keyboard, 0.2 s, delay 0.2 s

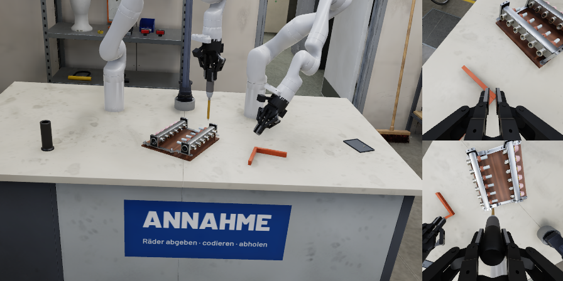R 33 529 1759, 3 100 0, -74 2 68, 31. L 240 702 1649, -51 82 -26, -45 0 89, 11. Camera 1566, 3 42 91, 100 -7 0

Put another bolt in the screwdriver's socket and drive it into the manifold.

R> a1 f13 x31 L> d18 f1 s8 i1 q8 l1
